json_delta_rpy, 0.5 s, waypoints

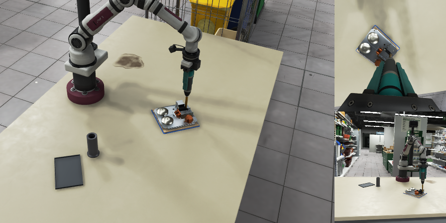R 464 70 920, 1 7 -100, 19 98 7, 33. Camera 786 -1160 1820, -24 73 -64, 93 36 7

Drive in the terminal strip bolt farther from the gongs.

{"arm": {"position": {"x": -0.6, "y": -0.4, "z": -9.0}, "rotation": {"roll": 3.9, "pitch": 0.0, "yaw": 0.1}, "grip": 0.01}}
